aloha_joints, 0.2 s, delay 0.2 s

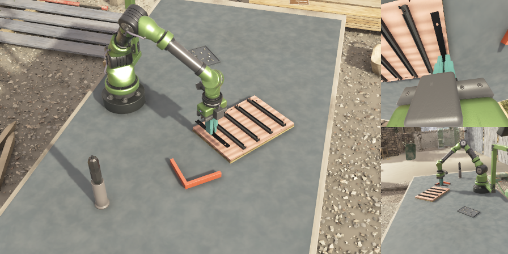R joints 50 35 39 103 -44 61 20, 397 -141 66, -2 1 -100, -57 -82 0, 7. Camera 716 -1380 1203, -23 71 -66, 96 29 -2
[0.872, 0.620, 0.689, 1.795, -0.765, 1.068, 0.348, 0.07]

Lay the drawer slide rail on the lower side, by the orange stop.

[0.845, 0.666, 0.651, 1.799, -0.787, 1.007, 0.409, 0.00]
